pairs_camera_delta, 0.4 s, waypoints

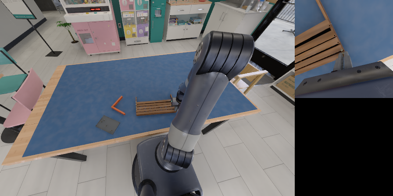R 220 85 745, 0 60 80, 100 3 -2, 6. Base. Camera 687, 0 -60 -80

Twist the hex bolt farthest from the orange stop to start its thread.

position x=-4 y=+1 z=+1 rotation rx=-0.3 ry=+17.9 rz=+24.6 grip=-2 | base forward=+0 left=+0 turn_left=+0.0
